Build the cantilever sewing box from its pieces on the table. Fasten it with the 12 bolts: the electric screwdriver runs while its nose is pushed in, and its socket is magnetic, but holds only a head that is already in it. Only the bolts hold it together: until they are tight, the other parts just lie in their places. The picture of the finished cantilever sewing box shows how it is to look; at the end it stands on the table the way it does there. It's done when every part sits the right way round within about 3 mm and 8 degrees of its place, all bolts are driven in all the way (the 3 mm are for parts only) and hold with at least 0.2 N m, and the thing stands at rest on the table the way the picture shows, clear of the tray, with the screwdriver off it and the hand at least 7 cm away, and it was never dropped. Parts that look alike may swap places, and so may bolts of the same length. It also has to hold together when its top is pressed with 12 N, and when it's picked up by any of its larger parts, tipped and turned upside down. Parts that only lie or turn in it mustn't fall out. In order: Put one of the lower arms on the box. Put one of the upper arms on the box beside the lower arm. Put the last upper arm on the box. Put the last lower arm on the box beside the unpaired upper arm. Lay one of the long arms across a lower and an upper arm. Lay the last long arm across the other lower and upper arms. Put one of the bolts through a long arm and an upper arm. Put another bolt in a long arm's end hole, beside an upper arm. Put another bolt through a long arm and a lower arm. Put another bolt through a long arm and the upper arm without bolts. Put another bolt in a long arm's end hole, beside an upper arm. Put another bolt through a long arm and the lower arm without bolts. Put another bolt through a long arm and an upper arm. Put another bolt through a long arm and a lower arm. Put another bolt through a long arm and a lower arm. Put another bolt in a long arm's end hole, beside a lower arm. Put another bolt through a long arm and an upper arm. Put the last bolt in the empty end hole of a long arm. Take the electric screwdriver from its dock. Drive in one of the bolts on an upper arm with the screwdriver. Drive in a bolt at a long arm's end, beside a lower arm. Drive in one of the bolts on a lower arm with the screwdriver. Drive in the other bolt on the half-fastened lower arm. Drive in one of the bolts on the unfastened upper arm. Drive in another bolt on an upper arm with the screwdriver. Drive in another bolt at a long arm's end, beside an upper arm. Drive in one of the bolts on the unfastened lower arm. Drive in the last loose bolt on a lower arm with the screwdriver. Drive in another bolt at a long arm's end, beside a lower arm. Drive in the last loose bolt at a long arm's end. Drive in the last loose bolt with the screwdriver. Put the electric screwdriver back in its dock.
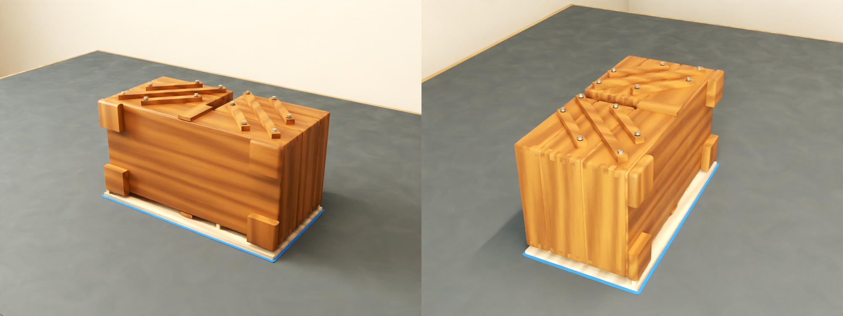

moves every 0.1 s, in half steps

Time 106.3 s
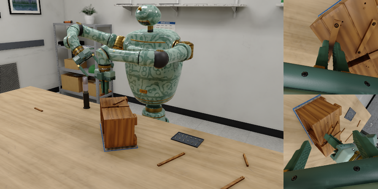C518 R429585590562575474578446530086e387530676 L449609564499600501584501446010e521558552

R459524525503462548505e507484481
R457524525505460548500e505490479 L500500500500500500500
R457522525507460549504
R459522525507462547500e509486480
R459520523507462547504
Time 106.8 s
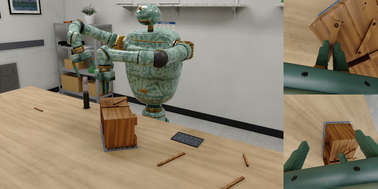C518 R417591596529595493580480557095e389526671 L449610564500600500584500446010e520558553

R460518521506462545500e506490485
R467514517506468536500
R478512513504478526500e504496493
R487508509502486517500
hold
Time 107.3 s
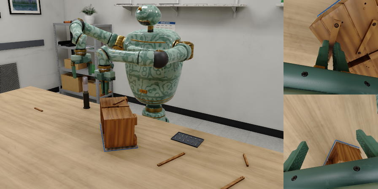C518 R410595600501600500567499574099e390524669 L449610564500600500584500446010e521558553

R500498502501498502504
hold
L501500502
hold
hold
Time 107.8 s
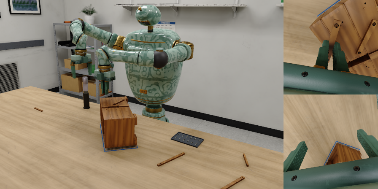C518 R409595600500600501566499575103e390524669 L449610564500600500584500446010e521558553

hold
R502498500500500500503
hold
R500500500500500500495
hold
hold
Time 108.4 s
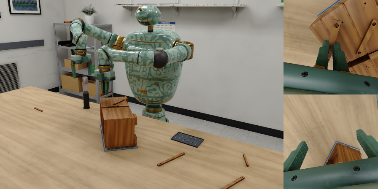C518 R409595600500600501566499575100e390524669 L449610564500600500584500446010e521558553

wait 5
L502504499
L512516493
L519528488
R502498500 L517532490
L512530493
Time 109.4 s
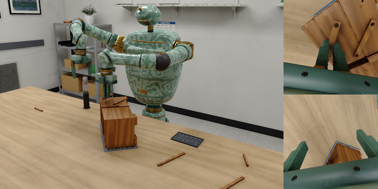C518 R409595600500600501566499575100e390524669 L451615562500600500584500446010e523561551

L505522497
L502514500
L500510502498500501500
L500508502
L501504502500500500500
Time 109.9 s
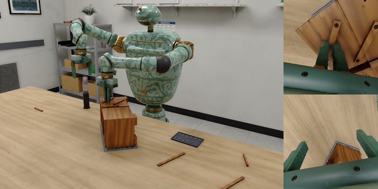C518 R409595600500600501566499575100e390524669 L452619562499600499584500446010e524564551

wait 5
L502500500
L502498500
hold
L500498500500500500515
L500498500500500500504
hold
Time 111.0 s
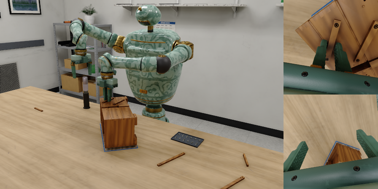C518 R409595600500600501566499575100e390524669 L452619562499600500584500446014e524564551

L501498502
L501498502500500500504
hold
L500498500
hold
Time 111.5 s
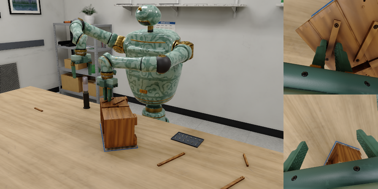C518 R409595600500600501566499575100e390524669 L452619562499600500584500446018e524564551

L502494500500500500503
L502482500
L500468498500500500520
L496460493
L492460490500500500509
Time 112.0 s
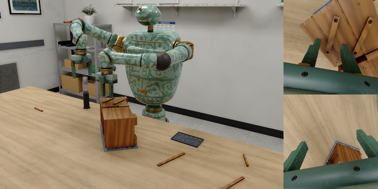C518 R409595600500600501566499575100e390524669 L451612561499600500584501446050e524560551

L492468490
L496478491
hold
hold
hold
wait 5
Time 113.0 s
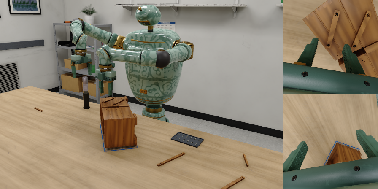C518 R409595600500600501566499575100e390524669 L450608559499600500584500446050e523557551

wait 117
B500499503
B501496513
B504490528
B506485543
B507481556
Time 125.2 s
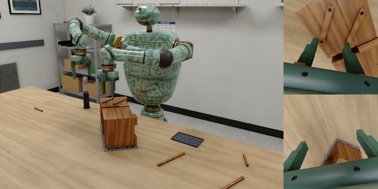C518 R411595593500600501560499580100e386524660 L455608555499600500588500453050e528557552

B508478565
B509477569
B509477568
B508479562
B507483552
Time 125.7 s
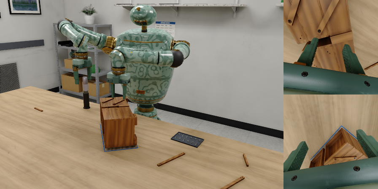C518 R419595570500600501539499592100e380524629 L471608544499600500597500475050e542557558

B505487538
B502493522
hold
hold
hold
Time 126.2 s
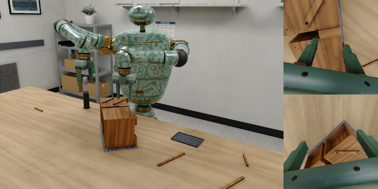C518 R423595563499600501532499595100e379524619 L477608541499600500598501482050e547557561

hold
hold
hold
hold
hold
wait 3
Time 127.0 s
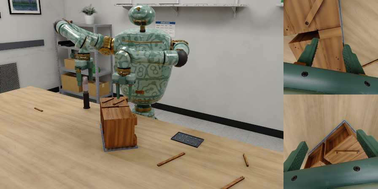C518 R423595563500600501532499595100e379524619 L476608541499600500598500482050e547557561

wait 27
R494502507
R481510518500502500500e479522518
R463518532500504500500
R444528544500506500500e450552554
R433534556500506500500e444566569
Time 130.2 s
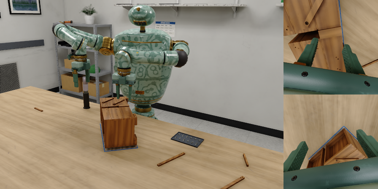C518 R415599569500600501535499594100e372530627 L476608541499600500598501482050e547557561

R425542562500506500500e449570582
R423544564500508500500e458570589
R423542562502508500500
R423536564501508502500
R422538568500506502500
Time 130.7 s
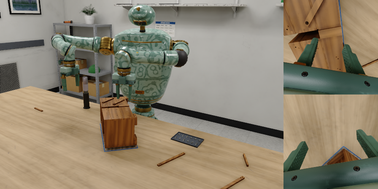C518 R395610585500600501541499591100e362548650 L476608541499600500598501482050e547557561

R421540565500506502500
R423540564502508500500
R425540564502508500500
R423540562501508502500e516540578
R421540561501508502500
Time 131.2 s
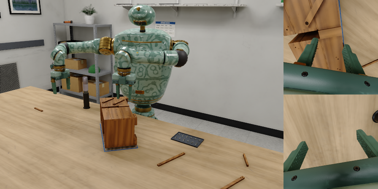C518 R374621602500600501547499588100e363564675 L476608541499600500598500482050e547557561

R422540559501506502500
R422540559500506502500
R422538557500508502500
R420538559500508502500e519518540
R418538560502506500500
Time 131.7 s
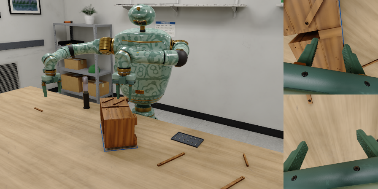C518 R354631618500600500553500585100e369569689 L476608541499600500598501482050e547557561

R417540562502506500500
R420538561500508502500e514512520
R428536559500508502500
R441532548500506502500
R455524534
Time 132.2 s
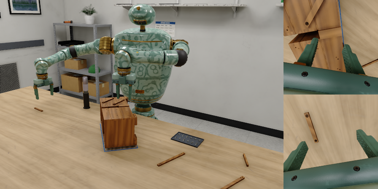C518 R334642634500600501558499581100e372572694 L476608541500600500598500482050e547557561

R470514522500502502500
R483506512
R493502504
hold
hold
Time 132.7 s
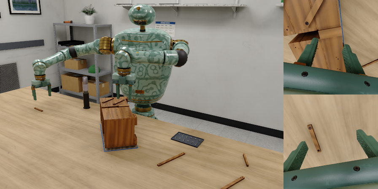C518 R330644637500600501559500581100e372572694 L476608541500600500598500482050e547557561

hold
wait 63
R500492500
R500474498e501498502
R500454492
R496432481
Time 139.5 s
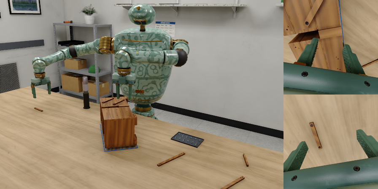C518 R329638636499600500559500581100e372571694 L476608541500600500598500482050e547557561

R491438467500500500486
R487482450e476490455
R484532447500500500476
R487562462
R494576480500500500476
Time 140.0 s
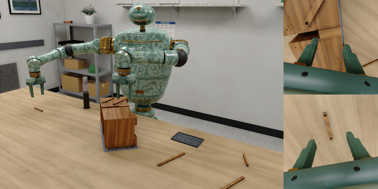C518 R326638625500600501559499581062e367568684 L476608541500600500598500482050e547557561

R498580489e485488461
R498576491500500500487
R501570494e486480455
R501554496498502501500
R501538502
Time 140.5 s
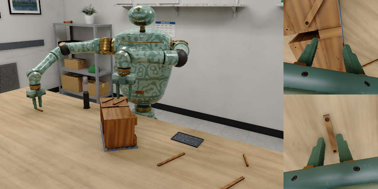C518 R326657622500600502559499580025e363564672 L476608541499600500598500482050e547557561

R500522502
R500510502
hold
hold
R501500502500500500496
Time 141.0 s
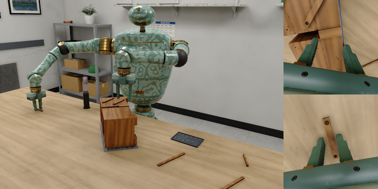C518 R326660622500600501560500580025e362563670 L476608541499600500598500482050e547557561

hold
hold
hold
R500498500500500500479
hold
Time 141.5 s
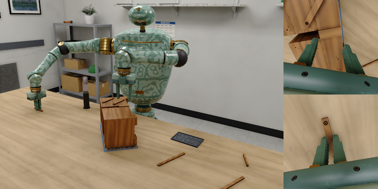C518 R326660622500600501560499580010e362563670 L476608541499600500598500482050e547557561

hold
hold
hold
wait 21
R502488500 L500488500
R504470501e503498521 L500472502
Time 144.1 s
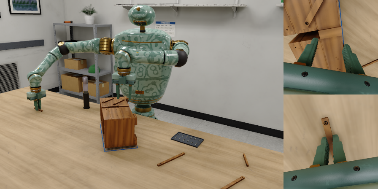C518 R326659622500600501560499580010e362563670 L476608541500600500598500482050e547557561

R514450495 L518460504
R530432487e506488534 L548460505
R545422474500498500500 L577472504
R560422465 L593482506
R567426463 L599492505
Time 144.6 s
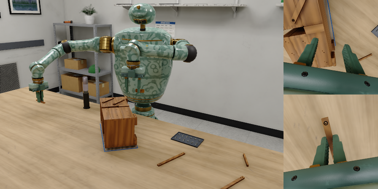C518 R335642618499600500559500581010e364561679 L490600542499600499598501482050e561551561

R569424461500498498500 L600492503
R569424461 L600490503
R569426459500498498500 L602488504
R569430459 L604490504502500499500
R571432462502498500500 L604494504
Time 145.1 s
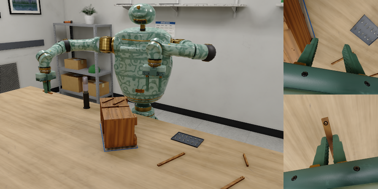C518 R353623607499600500558500581010e364559679 L517597543499600499598501482050e586550566

R573432460500496498500 L600494503
R574432458500496498500e489494458 L598492503e577508537
R579440453 L588492503
R586454451 L574494501
R589466447500498498500 L553492502
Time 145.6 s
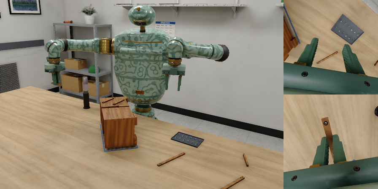C518 R373607595499600501556500583010e362557668 L540595543499600500598501482050e605552575

R591482448 L536496505
R591492446500498500500 L520498503
R594496444
R595498447499498498500 L502498500
R595498447499496498500e518484408
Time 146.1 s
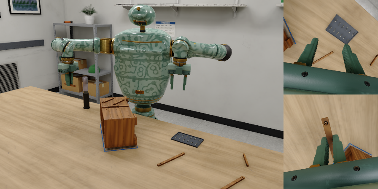C518 R397604581499600501555499583010e362553645 L545595544500600500598500482050e609552578

R593500446
R593500446
R591502446
R590500443498498500500e545492408
R590498443
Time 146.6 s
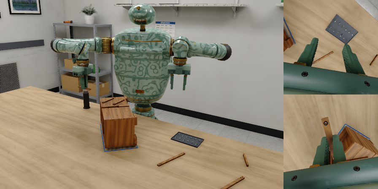C518 R422604567499600502554499584010e371551619 L545595544500600500598500482050e609551578

R592496444498498500500
R592498444499498498500
R591500446
R591500446498498500500
R593502446
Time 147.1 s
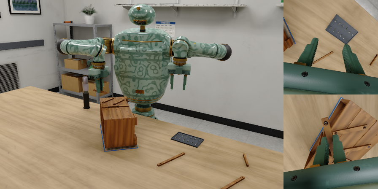C518 R446604552500600502552499585010e389550598 L545595544500600500598500482050e609552578

R593502446498498500500
R589500445
R580498449498498500500
R568498459
R548498470498498500500
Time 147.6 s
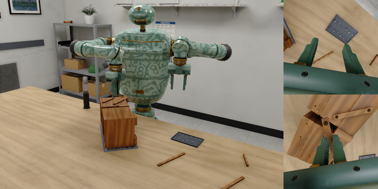C518 R468604539499600502551499586010e412550585 L545595544500600500598500482050e609552578

R531500481
R517500490
hold
hold
hold
hold
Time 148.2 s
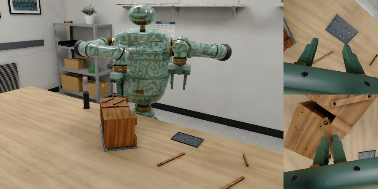C518 R473604536500600501551499586010e417550583 L545595544500600500598500482050e609552578

hold
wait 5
R501506494
R505518487
R508530477
R507538469
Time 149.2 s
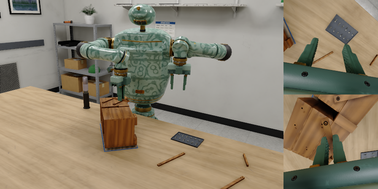C518 R474609533500600501551499586010e419552582 L545595544500600500598500482050e609552578

R506540468
R504536474
R503528486
R501522494
R502518500
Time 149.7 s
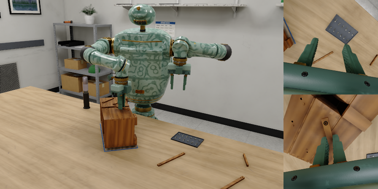C518 R475617528500600501551499586010e425557581 L545595544500600500598500482050e609552578

R501514502
R502510500
R500506500
R500504500
hold
hold
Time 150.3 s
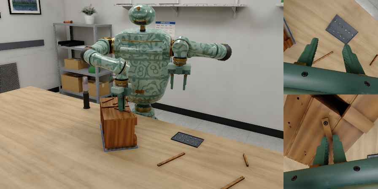C518 R475619528500600501551499586010e425559581 L545595544500600500598500482050e609552578

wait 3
R500500500
R500498500
hold
R500496500500500500514
R500496502500500500504
R500498502
hold
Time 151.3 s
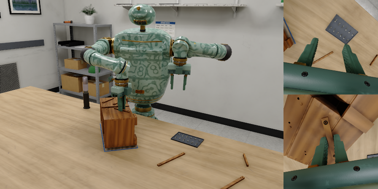C518 R475619528500600501551499586014e425559581 L545595544500600500598500482050e609552578

R500500500500500500504
hold
R501498502500500500504
R501488502
R500474502500500500520
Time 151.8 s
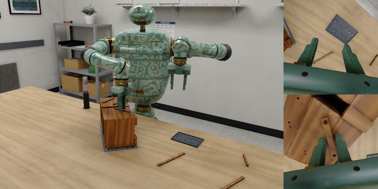C518 R475618528500600501551499586021e425558581 L545595544500600500598500482050e609552578

R495462505
R488456507500500500509
R486462507
R490476506
R495488505
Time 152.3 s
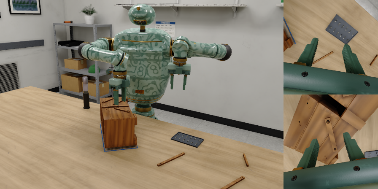C518 R473609529500600501551499586050e422553581 L545595544500600500598500482050e609552578

hold
R500498502
hold
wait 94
B501505498
B503513494
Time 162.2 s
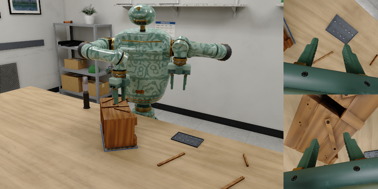C518 R473609529500600501551499586050e422553581 L545595544500600500598500482050e609552578

B504521489
B506528485
B508536481
B509544478
B511550475
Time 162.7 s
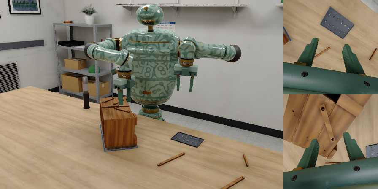C518 R480609525500600501556499583050e433553580 L554595535500600500597500476050e619552565

B512555472
B513560470
B514563468
B515565467
L500500500 B516567466
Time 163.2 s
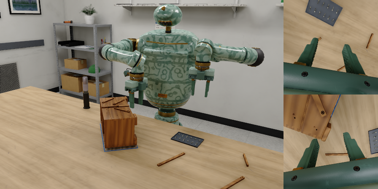C518 R495609515500600501565499576050e454553575 L569595517500600500594500465050e637552540

B516567466
B515566467
B514564468
B513561469
B513557471
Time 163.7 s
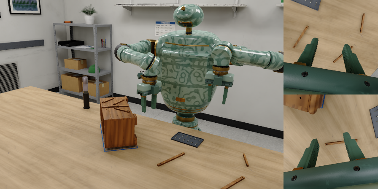C518 R509609503500600501574499568050e475553568 L583595496500600500589501454050e653552510

B512552474
B510546477
B508539480
B507531484
B505523488
